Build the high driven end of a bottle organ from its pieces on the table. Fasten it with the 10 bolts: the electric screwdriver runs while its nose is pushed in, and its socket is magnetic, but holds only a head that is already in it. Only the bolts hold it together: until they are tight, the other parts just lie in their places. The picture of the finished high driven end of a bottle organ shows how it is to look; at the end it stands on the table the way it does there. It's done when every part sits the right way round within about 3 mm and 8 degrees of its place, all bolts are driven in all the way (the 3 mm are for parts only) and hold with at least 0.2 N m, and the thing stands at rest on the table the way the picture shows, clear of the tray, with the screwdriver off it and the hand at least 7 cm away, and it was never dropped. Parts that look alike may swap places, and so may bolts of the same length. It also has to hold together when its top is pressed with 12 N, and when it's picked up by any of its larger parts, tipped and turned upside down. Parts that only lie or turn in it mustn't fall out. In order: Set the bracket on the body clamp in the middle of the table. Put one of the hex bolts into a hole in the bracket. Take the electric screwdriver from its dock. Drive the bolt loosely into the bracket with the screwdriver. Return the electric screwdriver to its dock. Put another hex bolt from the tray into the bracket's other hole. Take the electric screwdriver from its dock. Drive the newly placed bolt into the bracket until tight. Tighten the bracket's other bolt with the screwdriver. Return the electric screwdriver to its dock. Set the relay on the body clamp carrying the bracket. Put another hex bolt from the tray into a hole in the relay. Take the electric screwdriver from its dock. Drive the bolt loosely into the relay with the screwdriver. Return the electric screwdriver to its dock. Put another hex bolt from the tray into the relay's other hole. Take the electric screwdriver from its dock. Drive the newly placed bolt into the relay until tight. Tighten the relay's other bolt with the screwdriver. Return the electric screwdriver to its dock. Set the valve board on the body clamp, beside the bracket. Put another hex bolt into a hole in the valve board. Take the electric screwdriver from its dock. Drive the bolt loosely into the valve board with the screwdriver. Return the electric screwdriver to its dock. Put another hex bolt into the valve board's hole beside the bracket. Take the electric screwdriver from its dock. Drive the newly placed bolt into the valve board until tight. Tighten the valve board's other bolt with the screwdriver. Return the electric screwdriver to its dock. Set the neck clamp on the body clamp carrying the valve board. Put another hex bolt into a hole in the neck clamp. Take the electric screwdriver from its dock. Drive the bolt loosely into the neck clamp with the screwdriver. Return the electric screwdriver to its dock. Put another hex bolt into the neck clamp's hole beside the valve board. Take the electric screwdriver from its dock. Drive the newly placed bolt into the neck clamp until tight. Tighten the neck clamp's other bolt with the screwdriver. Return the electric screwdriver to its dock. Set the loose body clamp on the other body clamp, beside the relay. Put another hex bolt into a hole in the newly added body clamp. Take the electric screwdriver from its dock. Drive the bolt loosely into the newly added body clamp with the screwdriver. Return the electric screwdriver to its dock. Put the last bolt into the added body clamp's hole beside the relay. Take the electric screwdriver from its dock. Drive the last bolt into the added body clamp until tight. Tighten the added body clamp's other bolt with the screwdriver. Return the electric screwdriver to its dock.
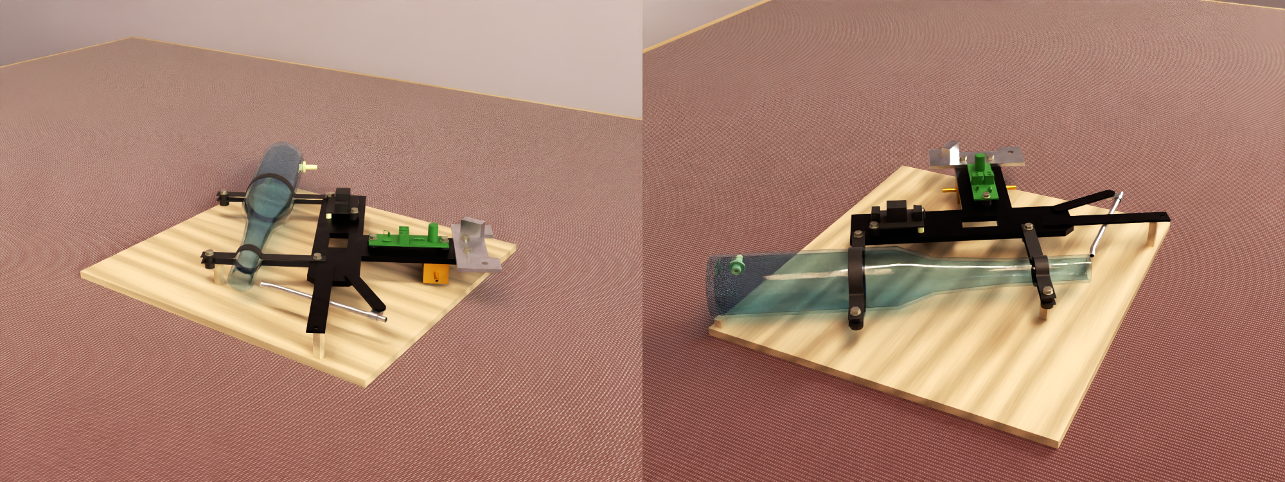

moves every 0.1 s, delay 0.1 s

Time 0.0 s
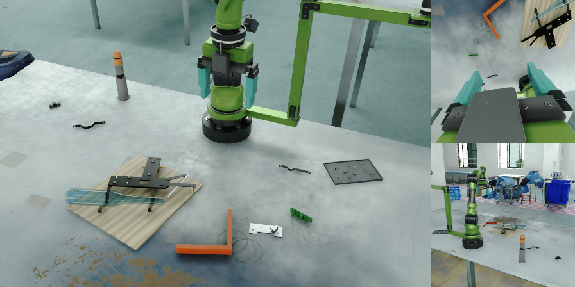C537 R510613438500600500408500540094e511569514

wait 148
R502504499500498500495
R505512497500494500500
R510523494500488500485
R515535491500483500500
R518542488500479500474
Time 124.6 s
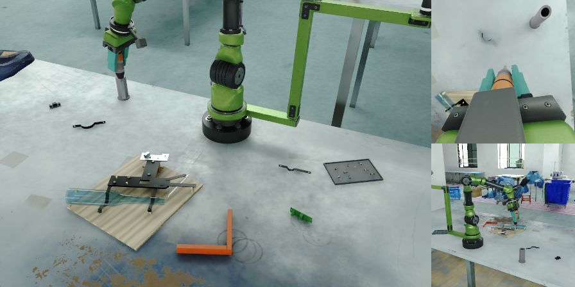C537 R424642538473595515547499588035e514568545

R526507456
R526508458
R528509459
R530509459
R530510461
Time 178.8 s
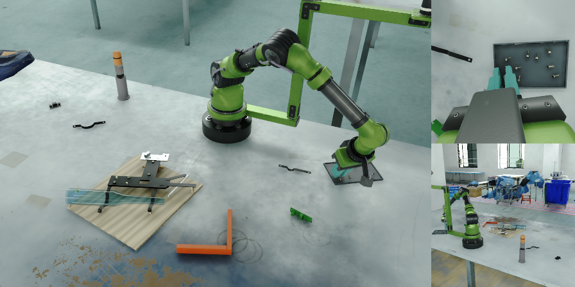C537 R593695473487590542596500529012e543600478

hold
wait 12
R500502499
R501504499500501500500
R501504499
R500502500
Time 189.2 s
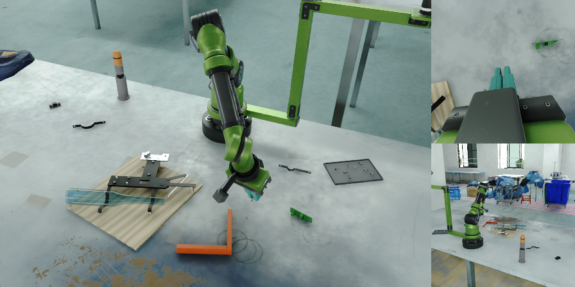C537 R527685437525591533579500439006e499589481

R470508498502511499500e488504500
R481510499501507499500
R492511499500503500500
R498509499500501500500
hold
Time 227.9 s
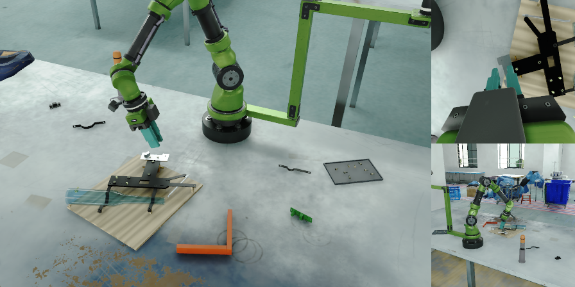C537 R459677486532595497476505403017e485572525

R474469529512535506500
R475474532512537505505
R475475534511538506500
R475473536510538507504
R477474537510538507500
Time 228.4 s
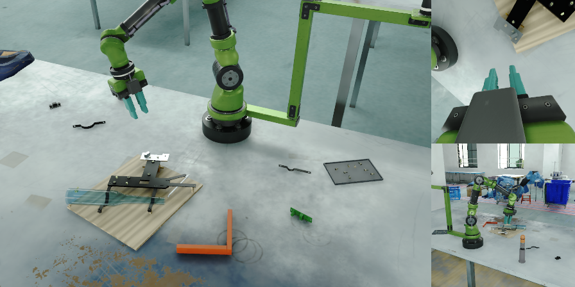C537 R446663501521598500424516436026e496568529

R479477537509538507504
R480480537507538507500
R480481538506538508504
R480482540506538508500
R481483541505539508504
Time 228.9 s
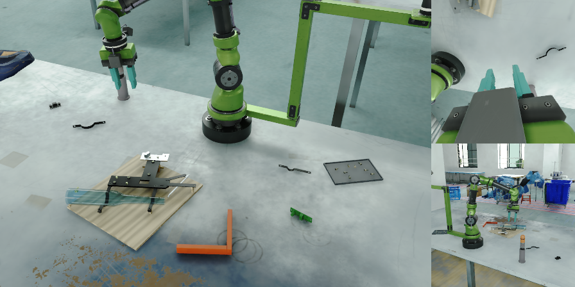C537 R433649523507600504401506511038e502567532

R482484542503539509500
R484485542502539510504
R484486543502538510500
R485488543501538510504
R486489542499538510500
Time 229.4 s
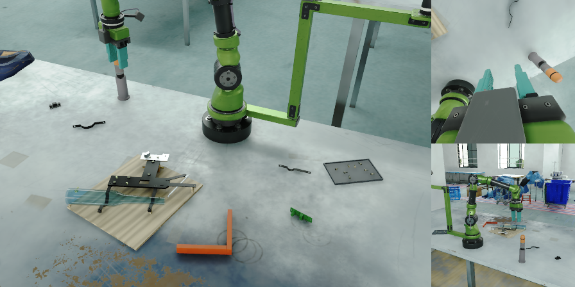C537 R423641545494599508433490574050e503567534

R488489542498539510505
R490492543498539511500
R492494543497538511503e495501499
R493494545495537512500
R493493547494538512500
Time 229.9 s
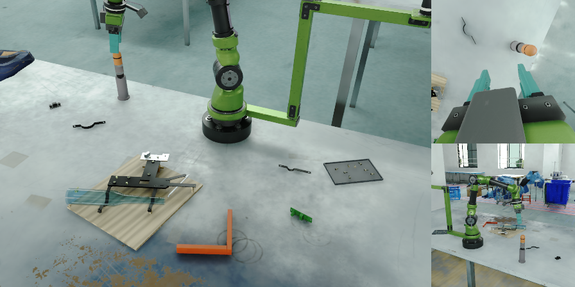C537 R417637567482598511499488599058e500568535

R496500545495535511500e486502498
R497509534496528509500
R499525518497516506500
R501539509499506502503
R498543503e480505496
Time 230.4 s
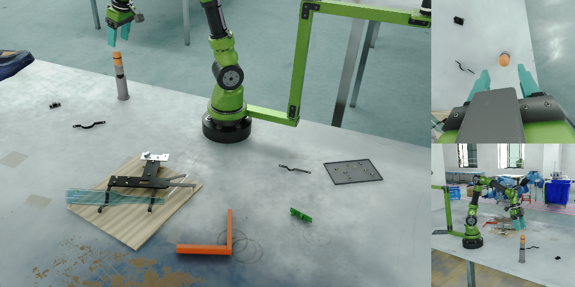C537 R415643585473595514548500588058e493569534

R496539504500500500497
R494532504e475509495
R492527505500500500492
R491525504e475511494
R493525504e476512494
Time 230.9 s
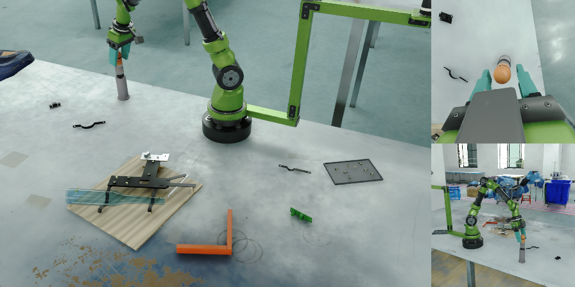C537 R412661587474595514548500588053e481573532

R495521502
R496515502e487507498
R497508501
R499503500500500500503
hold
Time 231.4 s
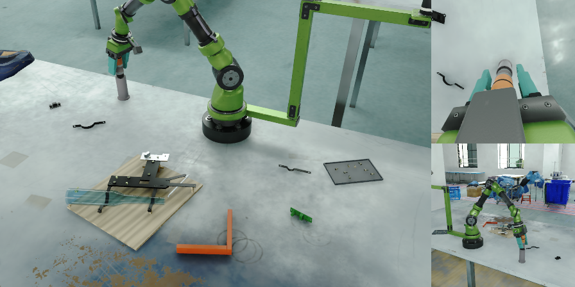C537 R410670588474595514548500588053e472578530

hold
hold
R500500500500500500503
R500500500500500500503
R500500500500500500497
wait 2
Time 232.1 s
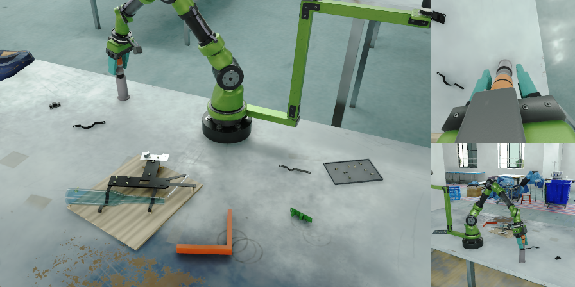C537 R410670588474595514548500588052e472578530

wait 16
R499499500501499501500
R499498501501499501460
R499499500500499501460
R500500500500500500460
R500500500500500500500
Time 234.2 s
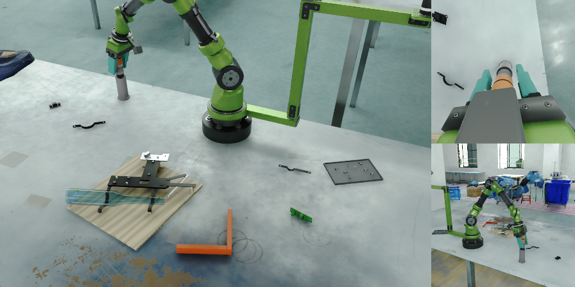C537 R409669588472595515547500588052e473577531

hold
R500500500500500500460
hold
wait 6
Re504497506
hold
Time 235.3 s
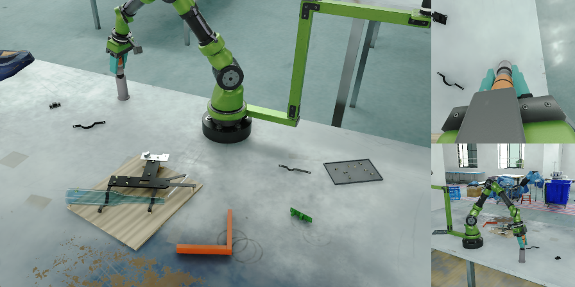C537 R409669589473595515547500588035e472577531

hold
hold
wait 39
R500494500
R500485500e504498495
R500473500
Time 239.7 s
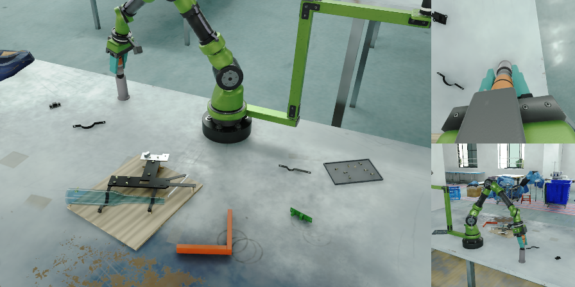C537 R410669588473595515547500588035e474577532

R500465500
R501462501
R500462500
R500464497
R500468492
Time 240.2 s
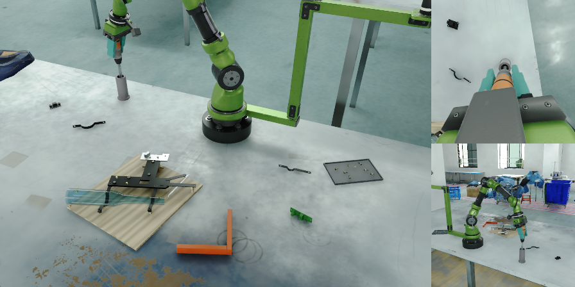C537 R410653589473595515547500588035e481573530

R502478480
R504490464500501500500
R505497453500502500500
R506497450
R509496451500501500500
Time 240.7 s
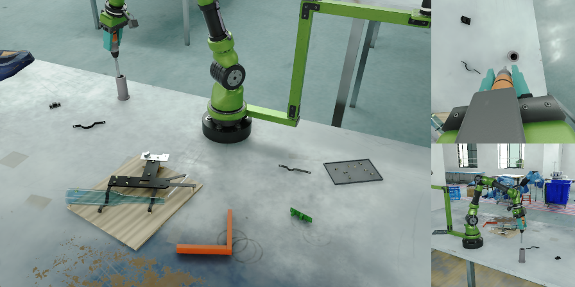C537 R411642574473595516548499588035e494569529

R512498451499502500500
R514500452499502500500
R515502452500502500500
R516503453500502500500
R517503455
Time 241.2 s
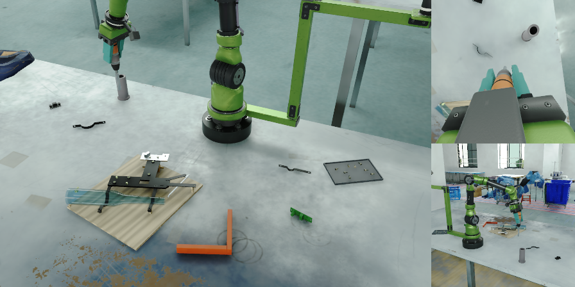C537 R418641548473595517551499586035e509567540

R518503455499502499500
R519504455
R521505454500502500500
R523505455500502500500
R525506456499502500500
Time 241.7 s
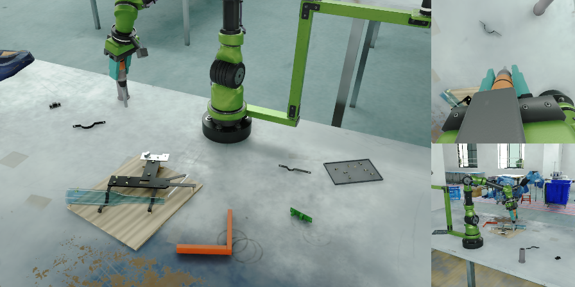C537 R429644524473595518553499584035e513567543

R526507457499502500500
R526508457
R526508458500502499500
R527509459
R528510462500502500500
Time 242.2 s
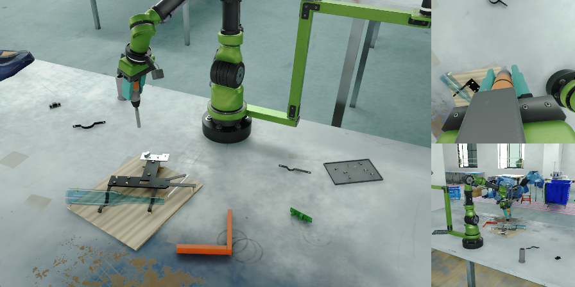C537 R443648502474595519556499583035e512567540

R526510467
R522509474499501500500
R517507481
R512505486
R507503491
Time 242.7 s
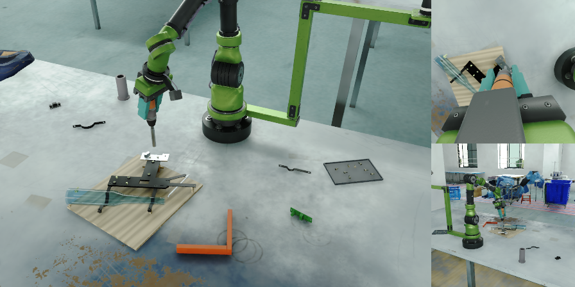C537 R456653486474595519558500581035e510567534

hold
hold
hold
hold
hold
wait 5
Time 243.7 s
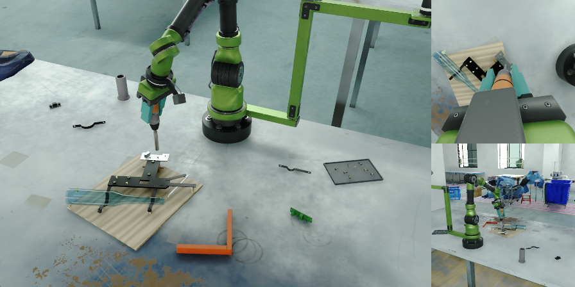C537 R458654484474595519558500581035e510567533

hold
hold
hold
hold
hold
hold
hold
hold
hold
hold
hold
hold
R500499500500501500500
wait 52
R500503501
R499509502
R499512502
